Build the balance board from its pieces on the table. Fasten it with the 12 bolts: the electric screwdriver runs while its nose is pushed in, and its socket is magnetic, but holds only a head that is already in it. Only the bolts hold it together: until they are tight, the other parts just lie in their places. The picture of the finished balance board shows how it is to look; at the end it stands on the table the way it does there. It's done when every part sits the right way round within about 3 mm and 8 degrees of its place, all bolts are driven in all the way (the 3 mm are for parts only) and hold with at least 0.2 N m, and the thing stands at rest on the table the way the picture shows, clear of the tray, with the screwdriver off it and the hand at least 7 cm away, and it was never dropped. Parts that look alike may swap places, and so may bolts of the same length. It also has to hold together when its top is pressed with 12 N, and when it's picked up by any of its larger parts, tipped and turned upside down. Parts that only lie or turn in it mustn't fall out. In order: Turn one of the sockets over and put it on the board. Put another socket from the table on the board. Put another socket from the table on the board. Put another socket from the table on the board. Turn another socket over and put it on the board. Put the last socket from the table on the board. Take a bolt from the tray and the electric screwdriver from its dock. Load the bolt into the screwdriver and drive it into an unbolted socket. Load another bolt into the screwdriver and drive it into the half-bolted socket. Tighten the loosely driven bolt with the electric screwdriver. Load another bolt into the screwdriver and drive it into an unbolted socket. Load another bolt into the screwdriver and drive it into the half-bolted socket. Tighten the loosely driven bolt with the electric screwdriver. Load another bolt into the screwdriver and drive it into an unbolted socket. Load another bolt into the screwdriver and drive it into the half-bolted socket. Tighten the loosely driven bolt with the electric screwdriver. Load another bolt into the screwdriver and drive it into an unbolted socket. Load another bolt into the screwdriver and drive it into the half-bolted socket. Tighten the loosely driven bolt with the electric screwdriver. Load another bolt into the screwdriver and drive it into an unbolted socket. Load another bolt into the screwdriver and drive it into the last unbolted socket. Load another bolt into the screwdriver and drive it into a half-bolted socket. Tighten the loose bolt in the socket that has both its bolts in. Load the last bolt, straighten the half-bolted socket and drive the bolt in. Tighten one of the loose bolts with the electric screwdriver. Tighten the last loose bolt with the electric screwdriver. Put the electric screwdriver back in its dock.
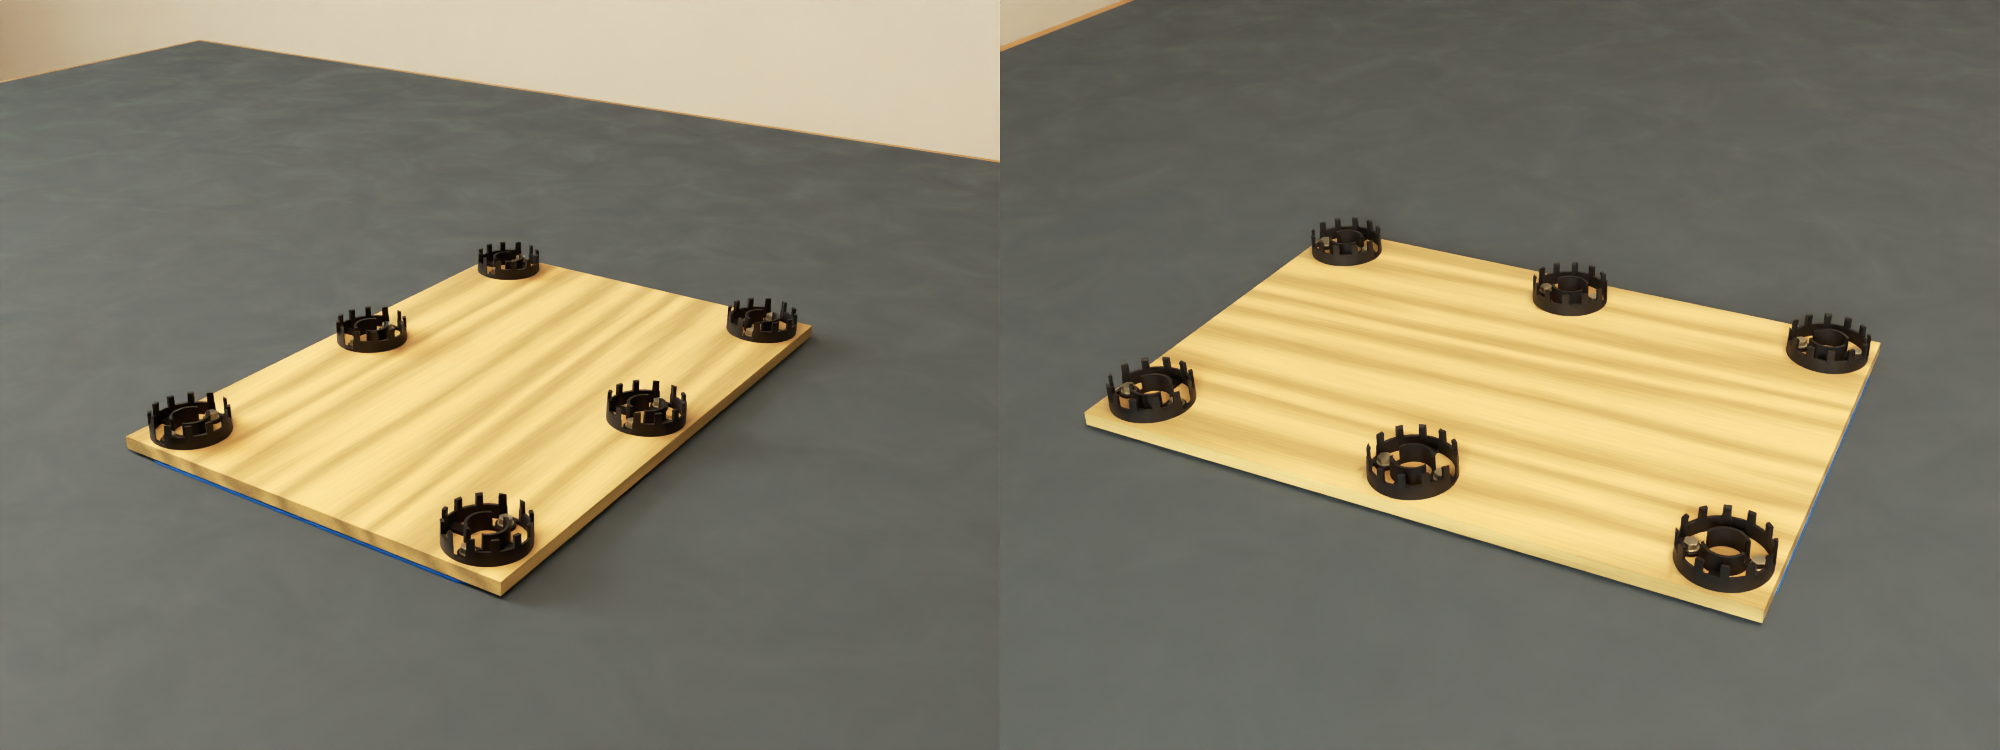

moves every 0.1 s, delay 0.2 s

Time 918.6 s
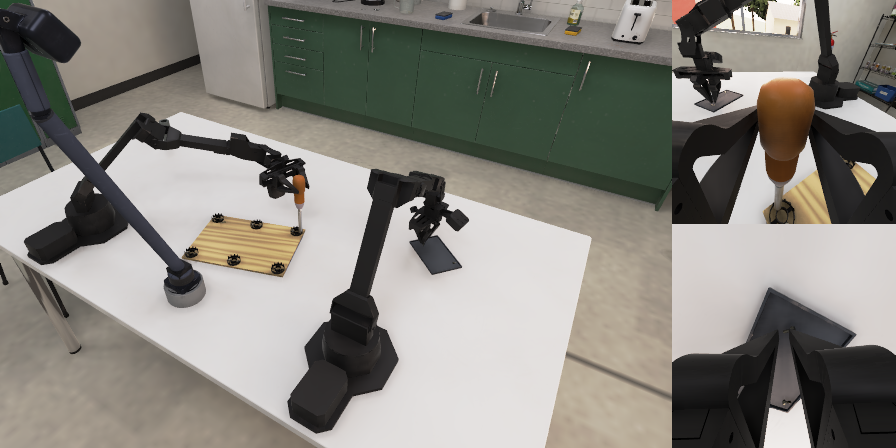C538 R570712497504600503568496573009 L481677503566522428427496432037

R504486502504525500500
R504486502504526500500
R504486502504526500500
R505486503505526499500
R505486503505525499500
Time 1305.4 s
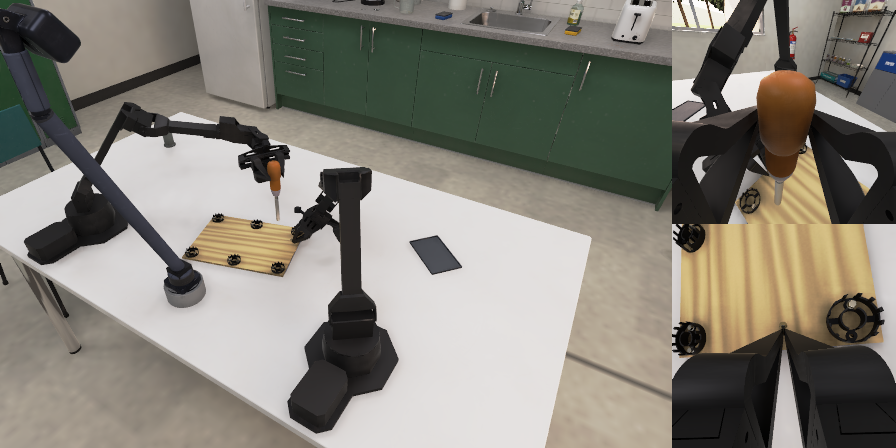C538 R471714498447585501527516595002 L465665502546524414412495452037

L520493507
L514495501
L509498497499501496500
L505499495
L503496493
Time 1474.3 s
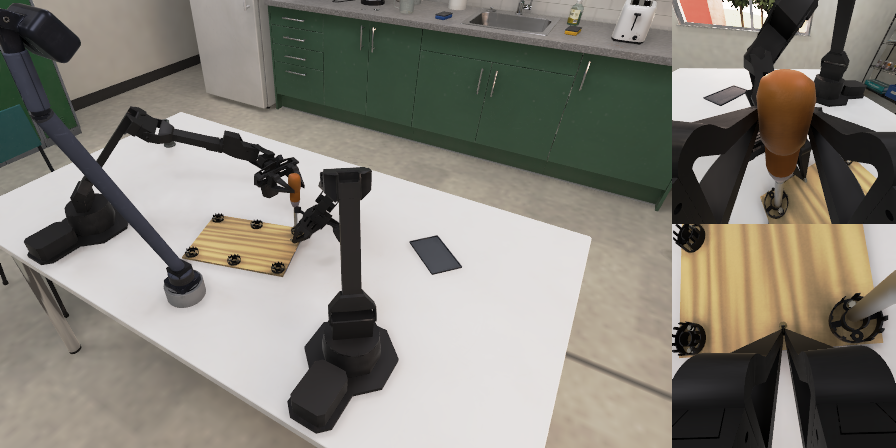C538 R471714498447585501527516595002 L478677505570524432431497428037

hold
L505479502
L504479502
hold
hold
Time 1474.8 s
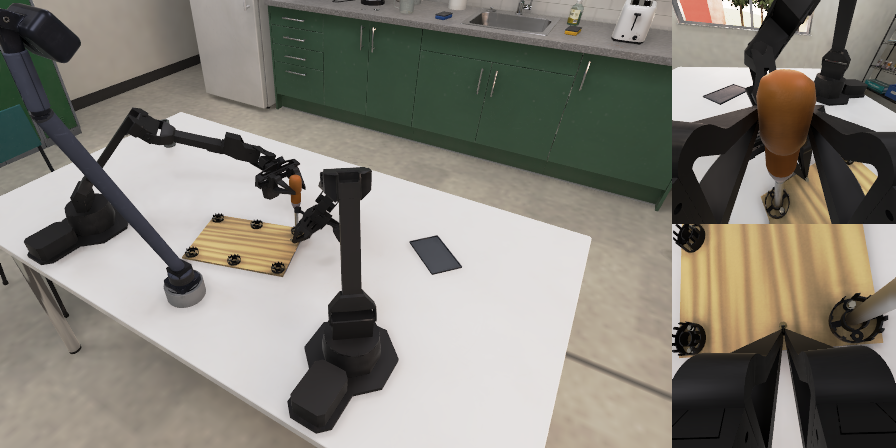C538 R471714498447585501527516595002 L478679505570524432431496428037

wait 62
L503478503
L502477504
L502477506
L503477507
L503476508
L503476507
L503476507
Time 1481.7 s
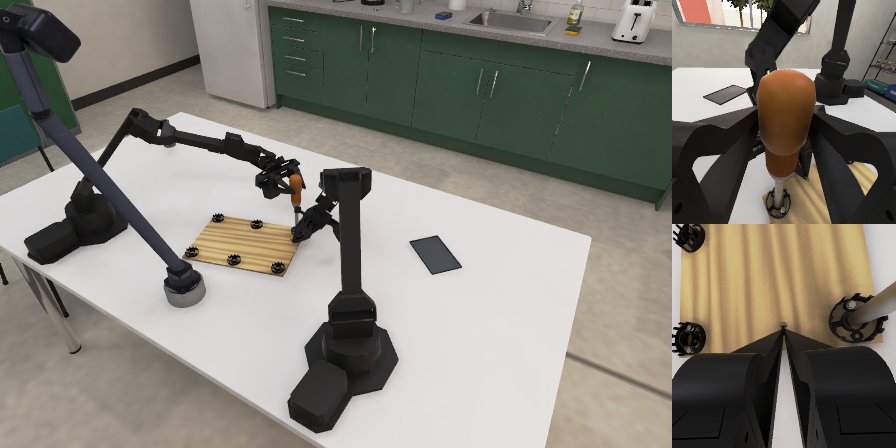C538 R471714498447585501527516595002 L478679506569524432431497428037

L503476506
hold
hold
hold
L504476506
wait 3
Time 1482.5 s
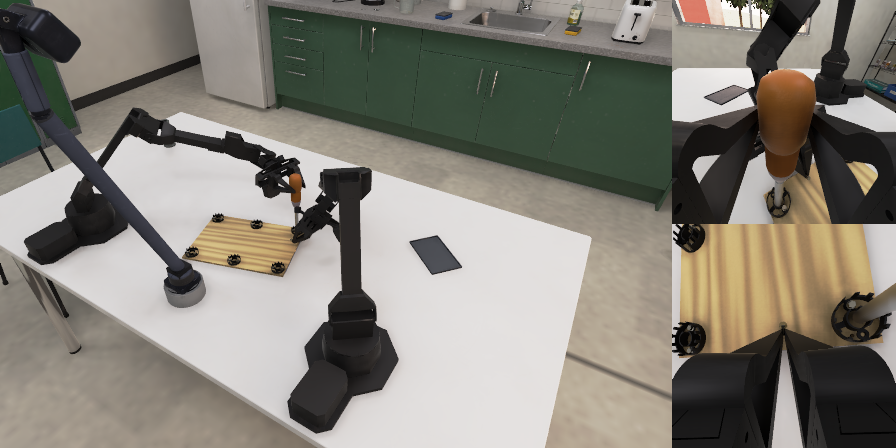C538 R471714498447585501527516595002 L478678506569524432430497428037

hold
hold
hold
hold
hold
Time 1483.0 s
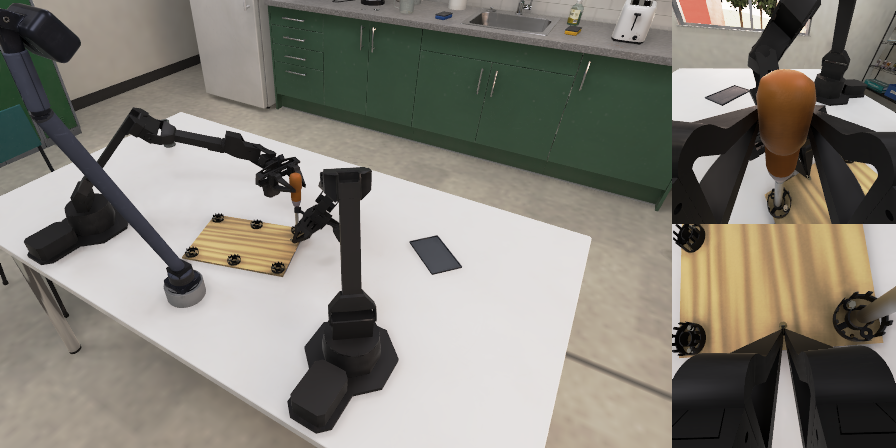C538 R471714498447585501527516595002 L478678507569524432431497428037

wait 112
L502478503
hold
hold
hold
hold
hold
hold
hold
hold
hold
hold
hold
hold
hold
hold
hold
hold
hold
hold
hold
hold
hold
hold
hold
hold
hold
hold
hold
hold
hold
hold
hold
hold
hold
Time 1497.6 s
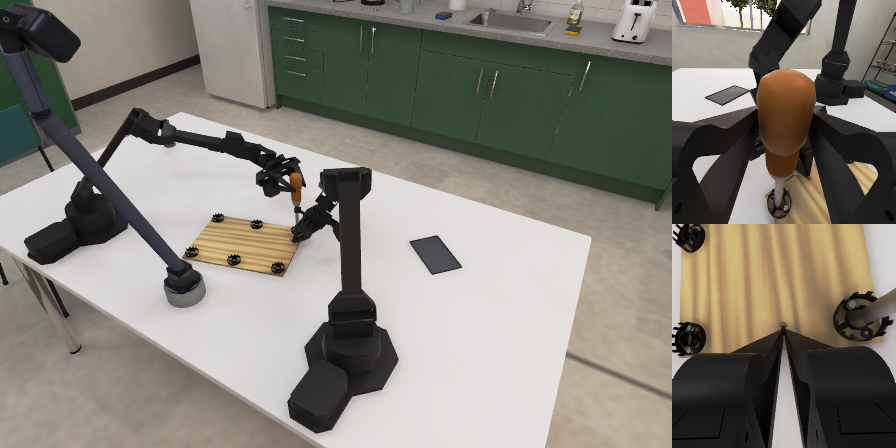C538 R471714498447585501527516595002 L478678507569524432431496428037

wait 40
L502478503
hold
L501479503
L502480502
L502481502
L502481501
L501481501
hold
hold
hold
hold
hold
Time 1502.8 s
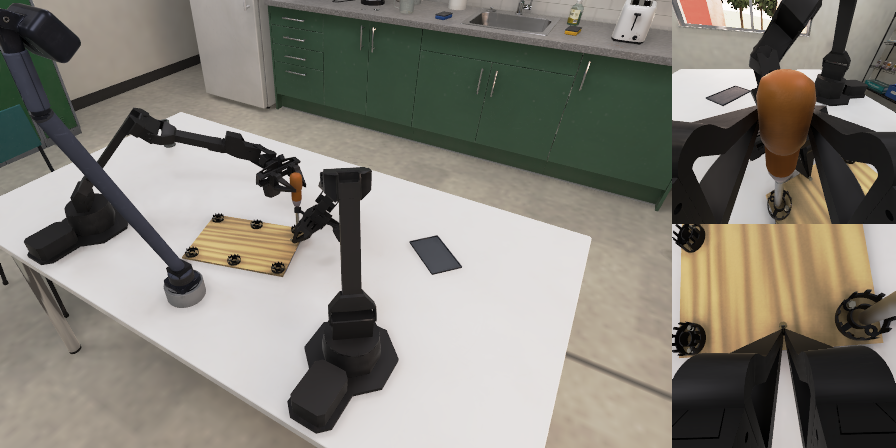C538 R471714498447585501527516595002 L479678507570523432431497428037

hold
hold
hold
hold
hold
hold
hold
hold
hold
hold
hold
hold
hold
hold
hold
hold
hold
hold
hold
hold
hold
hold
hold
hold
hold
hold
hold
hold
hold
hold
hold
hold
hold
hold
R499504498
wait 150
L501479500
L502469500500500494500
L502460499500500493500
L502455498
L501451498
